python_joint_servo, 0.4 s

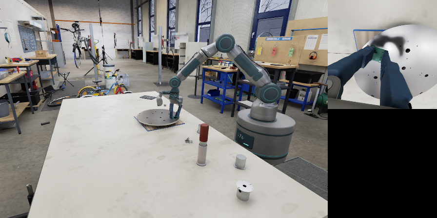R joints 31 40 96 2 40 69, 540 -305 45, 6 -1 -100, 98 -21 6, 22. Torso joints 87. Base. Camera 1074 786 530, -37 -87 -33, -92 39 1
arm.servo_j([0.549, 0.696, 1.684, 0.037, 0.705, 1.209])
arm.gripper.move(0.022)
torso.move(0.087)
base.move(0.000, 0.000, 0.000)

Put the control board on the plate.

arm.servo_j([0.552, 0.684, 1.653, 0.022, 0.738, 1.278])
arm.gripper.move(0.016)
